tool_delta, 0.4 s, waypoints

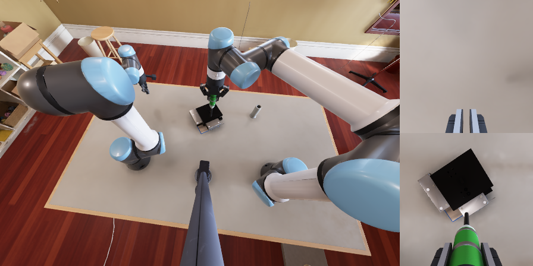R 67 529 443, 1 100 3, 99 0 -12, 31. L -369 716 658, 1 100 1, 24 1 -97, 7. Camera 842, 0 91 42, 100 0 0

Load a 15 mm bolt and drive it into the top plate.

R487415492500500500469 L395438504501499554501
